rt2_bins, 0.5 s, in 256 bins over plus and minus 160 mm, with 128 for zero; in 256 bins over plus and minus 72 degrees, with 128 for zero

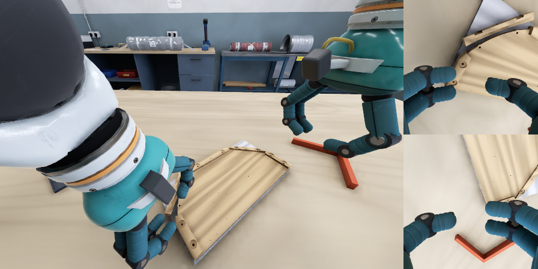R 381 -172 152, 0 0 -100, 92 39 0, 30, tips 0 -24 130, 12 23 130, -12 23 131. L 296 51 69, 18 -21 -96, 88 -41 25, 30, tips 0 24 130, 12 -23 131, -12 -23 130. Base. Head 3 36. Camera 195 4 292, 81 4 -59, 5 -100 0

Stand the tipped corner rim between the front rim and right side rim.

0 128 128 128 128 128 128 194 128 128 128 128 128 128 128 128 128 149 135 133 134 148 215 193 128 128 128 128 128 128 128 128 128 128 128 128 128 128
